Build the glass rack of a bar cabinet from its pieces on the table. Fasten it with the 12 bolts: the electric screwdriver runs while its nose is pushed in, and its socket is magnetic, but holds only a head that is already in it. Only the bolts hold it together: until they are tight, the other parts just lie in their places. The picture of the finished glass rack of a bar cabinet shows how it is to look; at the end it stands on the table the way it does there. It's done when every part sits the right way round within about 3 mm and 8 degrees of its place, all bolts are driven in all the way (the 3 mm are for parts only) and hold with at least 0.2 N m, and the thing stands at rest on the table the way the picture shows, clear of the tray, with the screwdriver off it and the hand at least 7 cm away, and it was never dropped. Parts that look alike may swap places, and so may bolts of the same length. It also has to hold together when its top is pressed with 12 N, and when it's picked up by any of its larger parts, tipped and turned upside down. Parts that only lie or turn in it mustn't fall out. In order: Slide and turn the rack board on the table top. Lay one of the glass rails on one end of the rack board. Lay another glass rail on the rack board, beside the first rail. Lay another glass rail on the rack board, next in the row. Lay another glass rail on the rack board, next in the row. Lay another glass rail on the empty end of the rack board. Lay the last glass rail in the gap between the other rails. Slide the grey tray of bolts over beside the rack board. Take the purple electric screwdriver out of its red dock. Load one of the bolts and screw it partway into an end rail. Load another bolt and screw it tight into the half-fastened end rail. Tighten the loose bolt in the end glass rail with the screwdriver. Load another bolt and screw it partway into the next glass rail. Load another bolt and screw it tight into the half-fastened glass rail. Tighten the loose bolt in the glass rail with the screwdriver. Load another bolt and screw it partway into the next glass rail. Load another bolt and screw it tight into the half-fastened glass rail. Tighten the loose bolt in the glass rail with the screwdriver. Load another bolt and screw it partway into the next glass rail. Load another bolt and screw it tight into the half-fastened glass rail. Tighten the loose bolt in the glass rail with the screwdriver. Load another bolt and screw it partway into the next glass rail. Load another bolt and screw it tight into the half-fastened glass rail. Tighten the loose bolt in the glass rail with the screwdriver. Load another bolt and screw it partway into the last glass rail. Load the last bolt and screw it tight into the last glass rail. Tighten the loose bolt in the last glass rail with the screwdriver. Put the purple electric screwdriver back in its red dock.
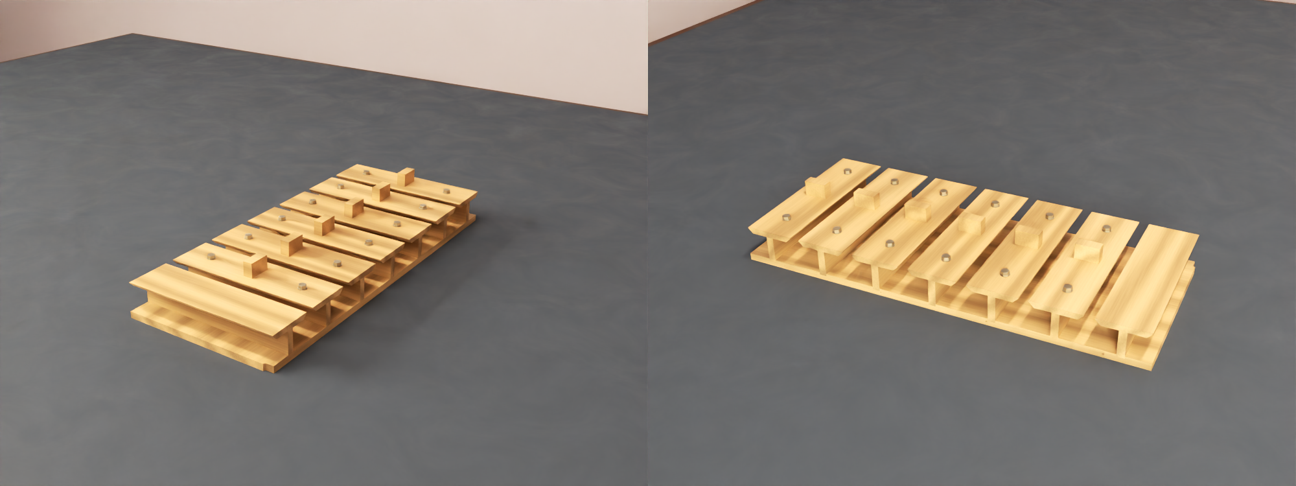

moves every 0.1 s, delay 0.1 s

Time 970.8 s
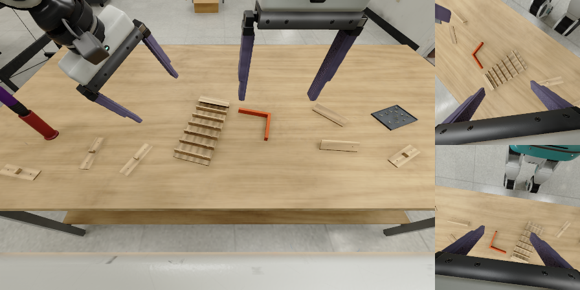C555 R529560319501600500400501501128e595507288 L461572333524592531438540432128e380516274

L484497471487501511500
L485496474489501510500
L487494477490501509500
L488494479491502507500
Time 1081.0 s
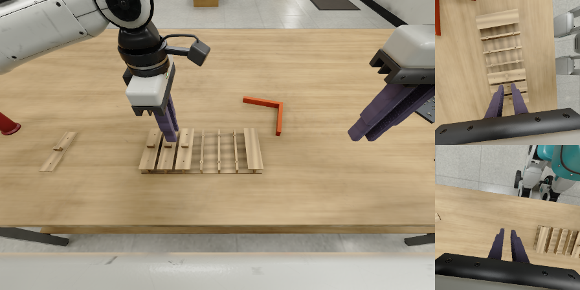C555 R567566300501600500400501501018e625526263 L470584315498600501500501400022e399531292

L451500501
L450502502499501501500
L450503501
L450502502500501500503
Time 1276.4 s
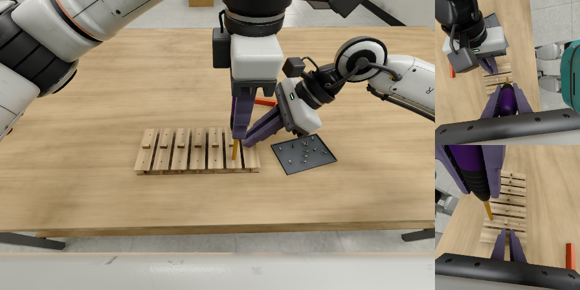C555 R517595316444583498500502600011e616548275 L509564304498600501501501400031e439526303

R500499500 L501494500e498489499
R500495499500502500500
R501490500499504500500
R503488500497509500500 L500496500e499494499
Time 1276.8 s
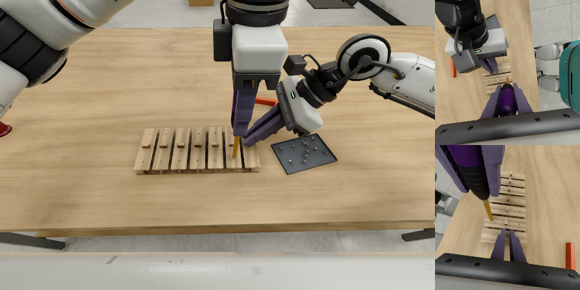C555 R517594316444583499502502600011e616548274 L509563304498600501501501400031e439524302

R505489499494516500500 L500492501e497488499
R508493498492523500500 L500488502499497497500e491485498
R511498498490529500503 L499486503498493493500e483484497
R512501498489532500500 L499487506496489488500e471488495
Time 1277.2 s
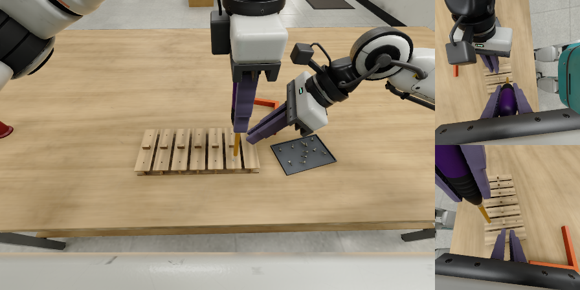C555 R521591315446584508535514593011e620545270 L509560305503600500506500400031e435519301

R513500499488534500500 L500487509495484483500e463497495
R514501498488534500500 L500491511494480479500
R514501498488534500503 L500495513493478477500
R514501497488534500495 L499496513494480479500
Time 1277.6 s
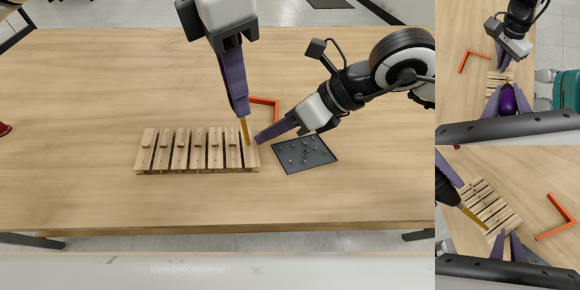C555 R525590314452586518571526565014e623543267 L509555309529596496528488405031e422519300

R515501496488534500500 L499496511495483482500
R516501496488534500500 L499497508496488487500
R515501496488534500500 L499498505497493492500
R514502496488534500500e498494505
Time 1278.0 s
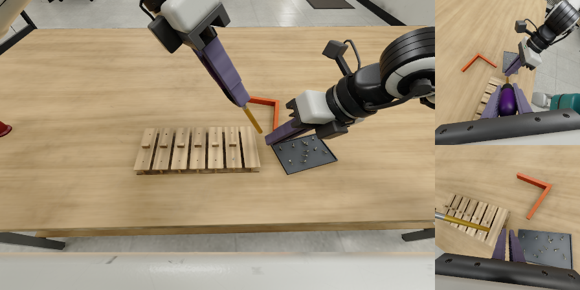C555 R531590313463589525593534516009e624541265 L509554313552586499544472415031e408530297

R514502495488534500500 L500499500500499499500e497498499
R515502495488534500500e496496506
R515502495488534500500
R515502494488534500500
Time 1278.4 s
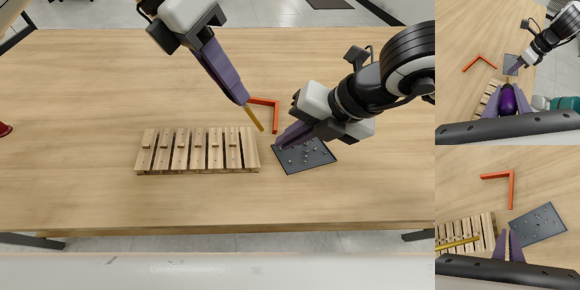C555 R538591311477595523584531456009e623538268 L509554313553585499545471416031e406530296

R514499494488534500500
R514501493488534500500
R515502494488534499500
R514501493488534499500
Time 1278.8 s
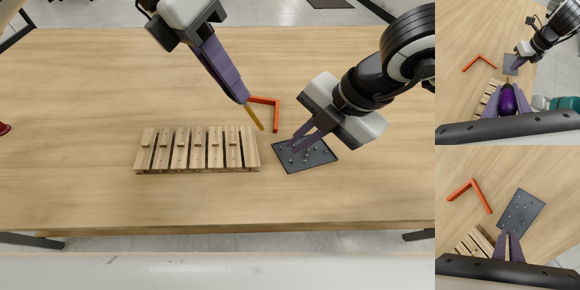C555 R545591309488598515550519416009e621538270 L509553313553585499545471416031e406530296

R512501493488533500500
R511501494490530500500
R509501496491525500500
R506501497494518500500
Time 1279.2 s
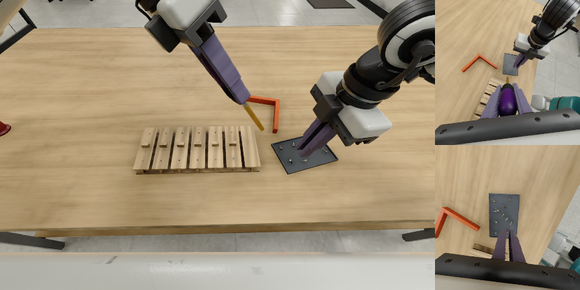C555 R549591307492600505512506401009e621537270 L509553313553585499545471416031e406530296

R504501498496511500500
R503500498498505500500e501496499
Le499496500
Re499499500 L500499500
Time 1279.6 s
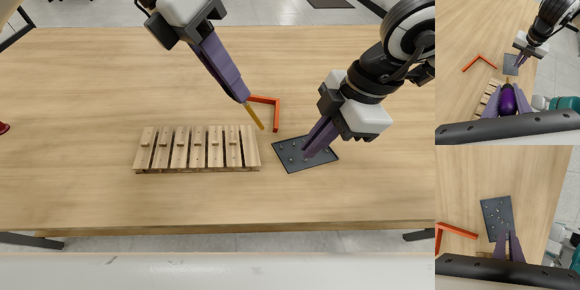C555 R551591306492600501497501400009e622536270 L509552313553585499545471416031e406529296

R499500500
hold
hold
hold
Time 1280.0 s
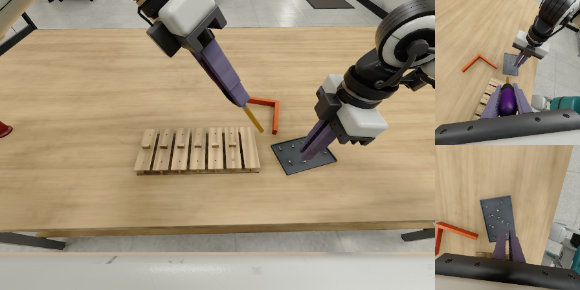C555 R551593306492600501498501400009e622538270 L509555313553585499545471416031e406531296

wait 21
R500504500500499500500
R500509500500497500500
R500514500500496500500
R500518500500495499500
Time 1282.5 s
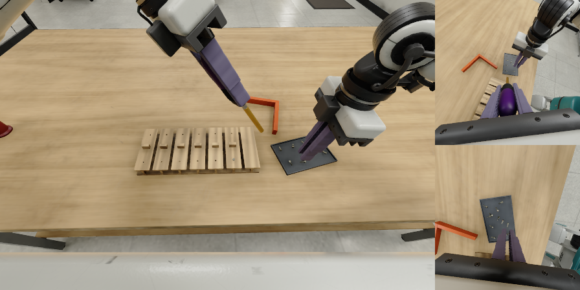C555 R551595306492600501500501400009e622539270 L509555313553585499545471416031e406531296

R500518500
R500514501501498500500
R500510500
R500506500
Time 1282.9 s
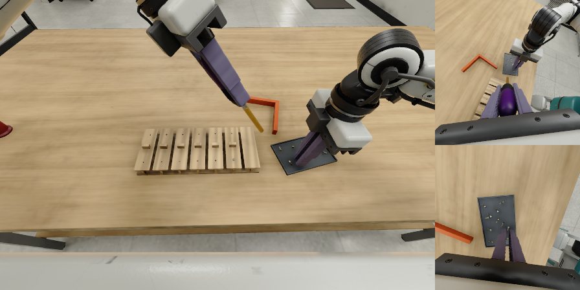C555 R551602307493600501505501400009e621542269 L509555313553585499545471416031e406531296

hold
R500501500500500500497
hold
R500501500500500500497
R500501500500500500497
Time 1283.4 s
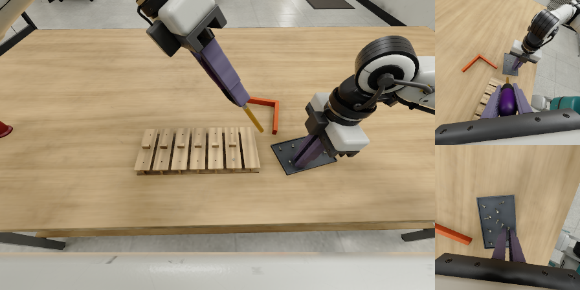C555 R551603307493600501505501400009e622542269 L509555313553585499545471416031e406531296

R500501500500500500497
hold
hold
hold
hold
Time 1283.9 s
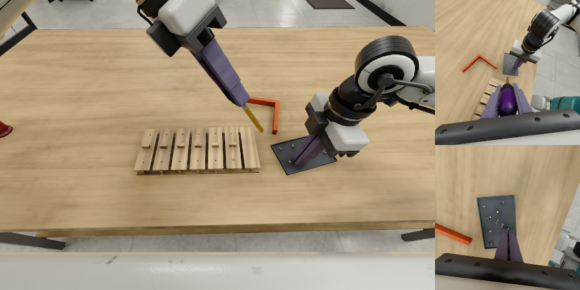C555 R551603307493600501505501400002e622542269 L509555313553585499545471416031e406531296

hold
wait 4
Re497518499
hold
hold
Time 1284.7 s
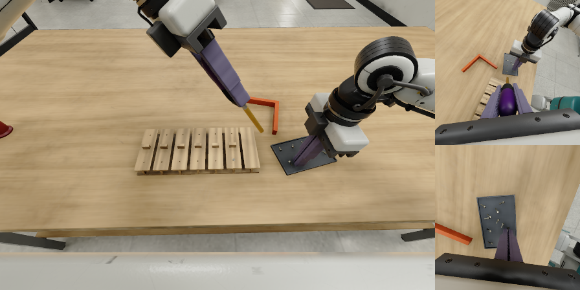C555 R551604307493600501505501400002e621546269 L509555313553585499545471416031e406531296

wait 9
R500498500
R501495500500499500500
R501492501502495500500
R502491502505489500500
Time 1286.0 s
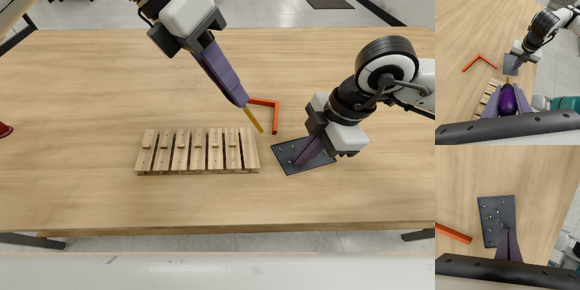C555 R551602307493600501507502400002e621546269 L509555313553585499545471416031e406531296

R504492504508481501500
R505494505510475501500
R505497506512471501500
R504499506514468500500
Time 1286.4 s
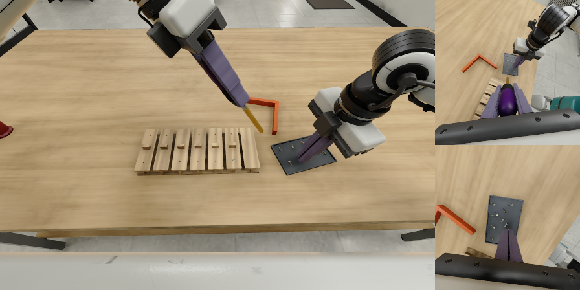C555 R552599308490599510532512406002e624545265 L509555313553585499545471416031e406531296

R504499505515467500500
R505499505514467501500
R504499506514467501500
R504499505514467501500
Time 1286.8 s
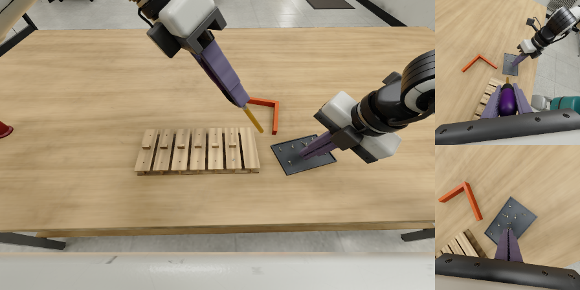C555 R554599310481595524571530437002e630543254 L509555313553585499545471416031e406531296

R504499504514467500500
R503498504514467500500
R503498504514467501500
R504499503514467501500
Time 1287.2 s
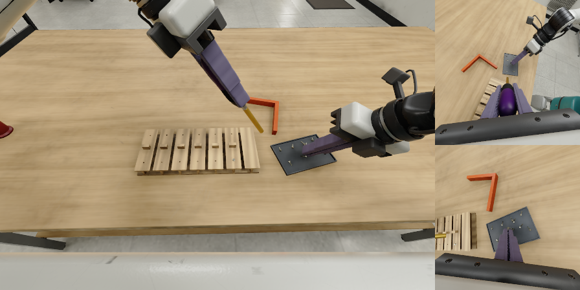C555 R556598311467589530591539486002e634540241 L509555313553585499545471416031e406531296

R504499502515466501500 L502499500
R503498502515466500500 L505500501
R503498502514467500500 L513501501
R503499501514467500500 L523501500
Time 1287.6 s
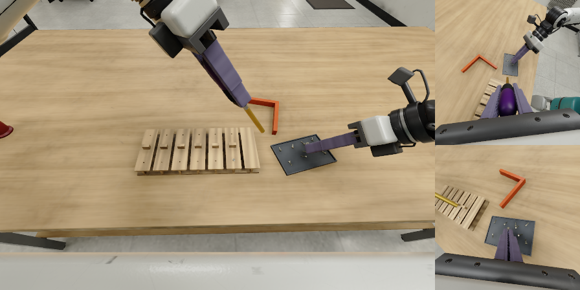C555 R557598312450582528584537540002e636536233 L510555314553585499545471416031e407531296

R504499500514466500500 L534502500
R505499500514466500500 L542504500
R505500500514466500500 L544505500
R504500500514467501500 L542506500
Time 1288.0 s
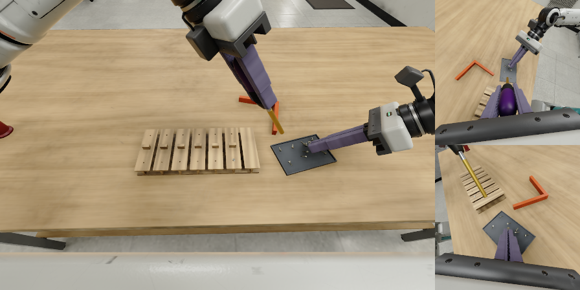C555 R560597312437576515547522585002e635538235 L526557314553585499545471416031e423529301

R503499500513470501500 L535506500
R504500499511474500500 L526508501
R503500499508482499500 L516507501
R502500500506489500500 L508506501
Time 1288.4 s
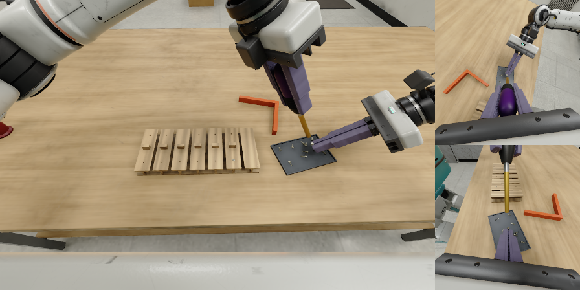C555 R562597312433574501508506600002e634542241 L540561314553585499545471416031e433530303

R501500500503494500500 L503503500
hold
hold
L499499500
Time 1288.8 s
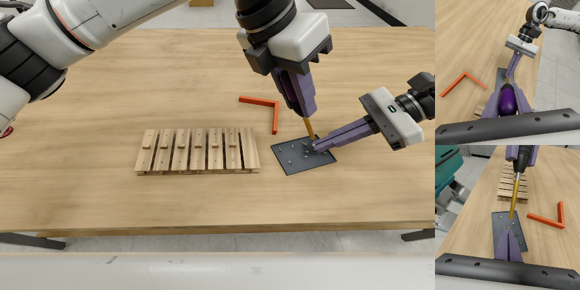C555 R563598312433574499500502600002e634543242 L541562314553585499545471416031e434531303

hold
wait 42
L500500500
L502503500
L504507499
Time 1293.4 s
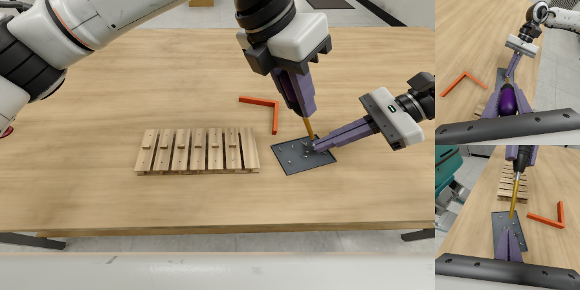C555 R563598312433574499500502600002e634543242 L541563314553585499545471416031e434531303

L505510499
L506511499
L506510500
L505507500
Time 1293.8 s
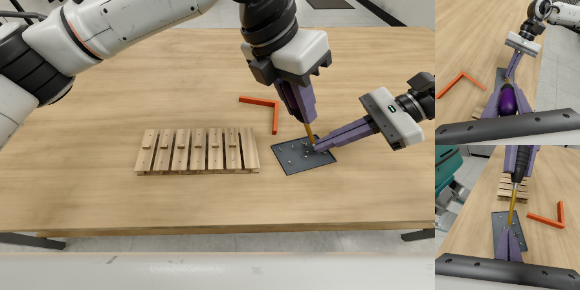C555 R563598312433574499500502600002e634543242 L544567314553585499545471416031e435533303

L503504499
R500499500 L502502499503504500500
L501500500508512500500
L500500500512518500500
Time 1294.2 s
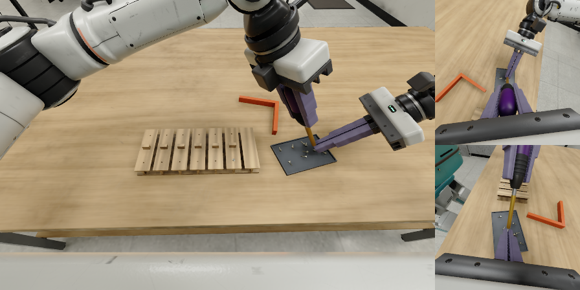C555 R563598312433575499500502600002e634543242 L545569313553585500538476411031e436534303

L500500500513520500500
L500500500514521500500
L500500500514521500500
R500500500 L500500500514521500500
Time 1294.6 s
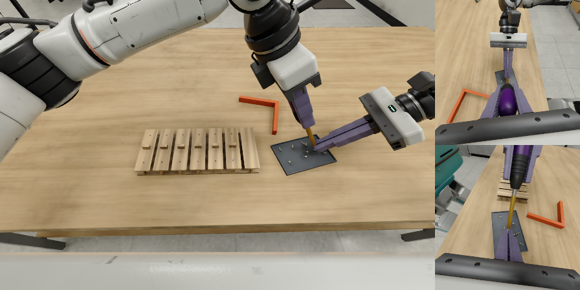C555 R563597312433574499500502600002e634543242 L545569313553585500512493401031e437535303

L500499500514520500500
L500499500514520500500
L500499500514521500500
L500499500513521500500
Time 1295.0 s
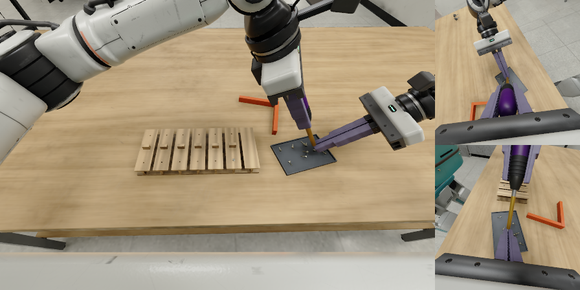C555 R563597312433574499500502600002e634543242 L545569313554584502480514403031e437535303

L500499500513520500500
L500499500511516500500
L500499500506508500500
L500500500499498500500
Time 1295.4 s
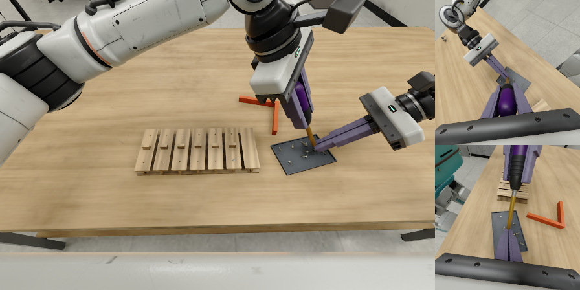C555 R563597312433574499500502600002e634543242 L545569313554584502456530416031e437535303

L500500500492488500500
L500499500488481500500
L500499500487479500500
L500499500486479500500
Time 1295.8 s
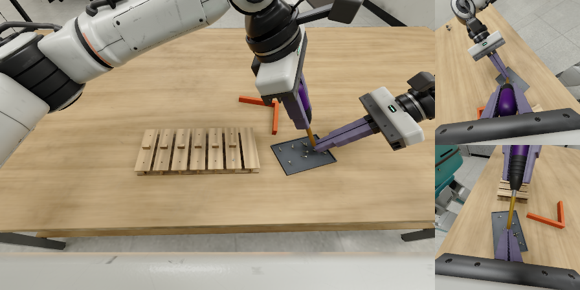C555 R563598312433574499500502600001e634543242 L545569313554584502474518405031e437536303

L500500500486479500500
L500500500487480500500
L500499500487480500500
L500499500486479500500
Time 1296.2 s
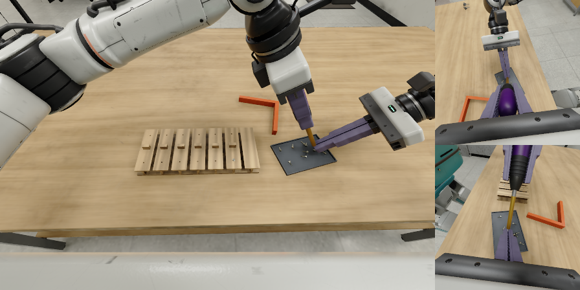C555 R563598312433574499500502600001e634543242 L545569313553585501504498400031e437536303

L500499500486479500500
L500500500487480500500
L500500500487480500500
L500500500489483500500
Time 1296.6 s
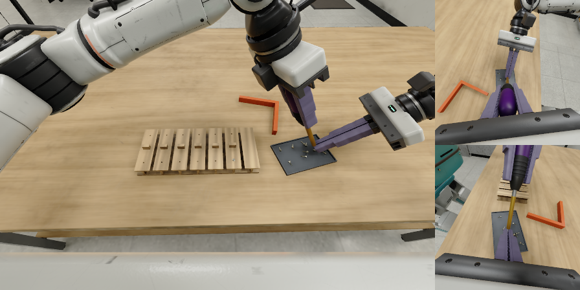C555 R563598312433574499500502600001e634543242 L545569314553585500535478409031e438536303

L499499500494491500500
hold
hold
hold
Le521546495
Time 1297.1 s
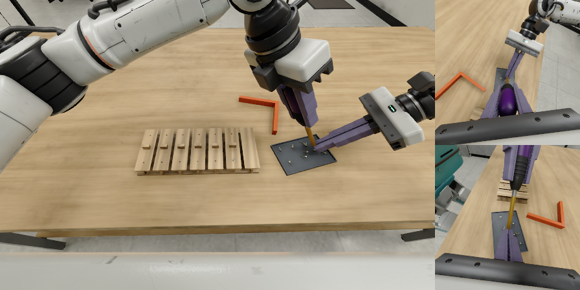C555 R563597312433574499500502600002e634543242 L545569314553585499545471416031e438537303

Re501497500
hold
R500498500501500500500 L500498500
hold
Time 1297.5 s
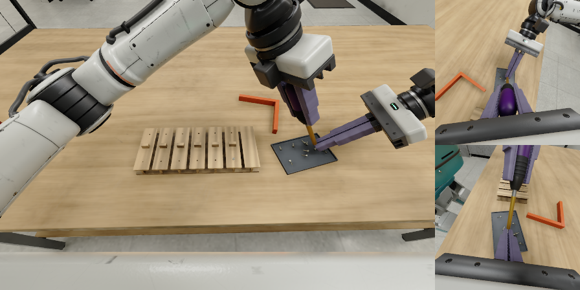C555 R563596312433574499500502600002e634541242 L545568314553585499545471416031e443547301

hold
R500500500
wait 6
R500500500500500500514
R500500500500500500509
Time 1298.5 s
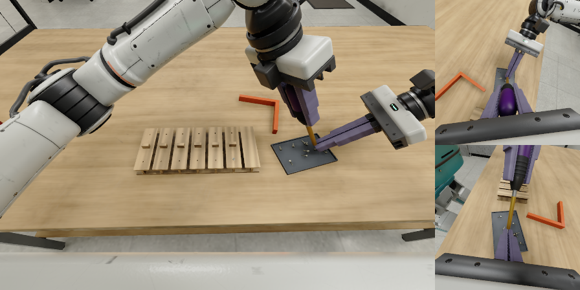C555 R563596312433574499500502600002e634541242 L545568314553585499545471416031e443547301

hold
hold
hold
hold
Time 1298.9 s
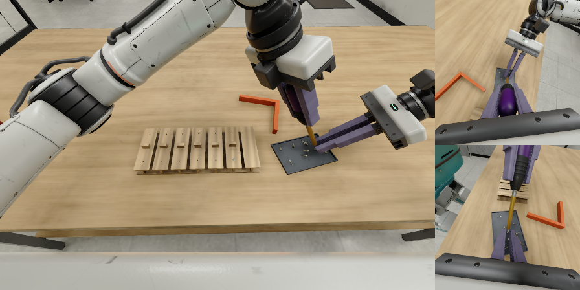C555 R563596312433574499500502600011e634541242 L545568313553585499545471416031e443547301

hold
L498497500
L496494500
R499499500 L491487500
R498498500 L485481501501501501500
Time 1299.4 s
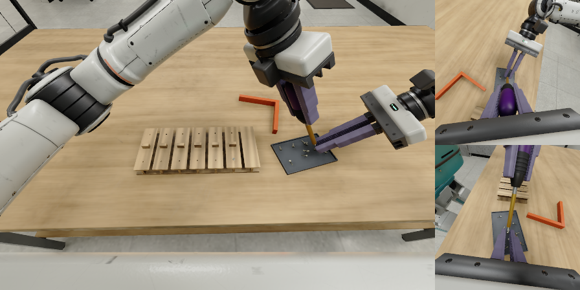C555 R563596312433574499500502600011e634541242 L544566313553585499545471416031e443547302

R493492500 L480479503502504504500
R487486500 L477483505503506508500
R476485500500500498500 L476487507505509510500
R465488499500500497500 L475491508506511512500
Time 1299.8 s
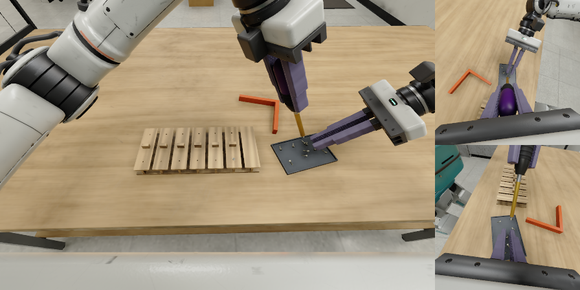C555 R558592312434575499500502600011e634541243 L535559315546589499541478412031e440540303

R456493499500500496500 L475494510505511513500
R453498498500500496500 L476495510505511514500
R452500498500500496500 L476495510504512514500
R452500499500500496500 L476495509504512513500
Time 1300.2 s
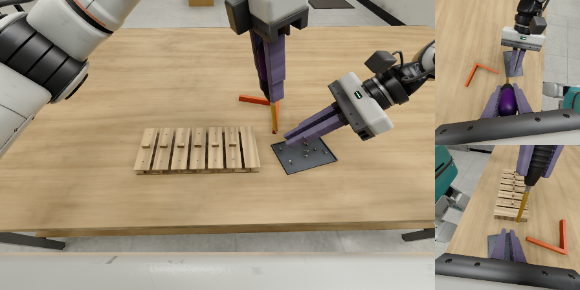C555 R539590312438579498500502600011e630543253 L524556319527596500528492404031e442531303

R455501499500500496500 L476496509503512513500
R460503499500500496500 L476498509503512514500
R472505499 L478500509502512513500
R484507499501500499500 L481503508501510510500
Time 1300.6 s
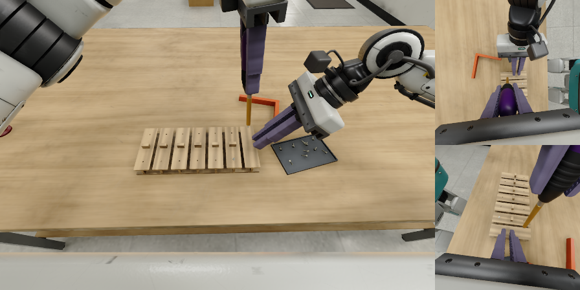C555 R520591311444583498500502600011e619547271 L513555324505600501508500400031e445522302

R493508499 L487508505501507507500
R498509500 L493513503501504504500
R500508500 L497514501
R501506500 L499511500
